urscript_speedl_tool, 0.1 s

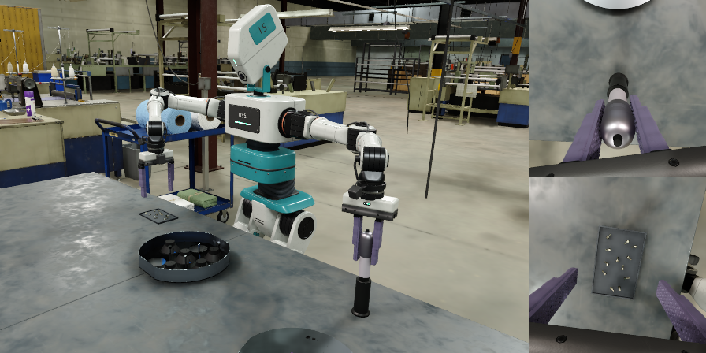R -424 536 1671, 0 100 0, 70 0 72, 116. L 274 487 1006, 2 100 -1, -85 2 52, 36. Base. Camera 1409, 1 27 96, 100 -3 0

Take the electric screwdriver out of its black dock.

speedl(in_tool([0.000, 0.000, 0.000, 0.00, 0.00, 0.00]), a=5) # right
rq_move(24) # right
speedl(in_tool([0.000, -0.003, -0.035, 0.00, 0.00, 0.00]), a=5) # left
rq_move(254) # left
set_base([0.000, 0.000, 0.00])
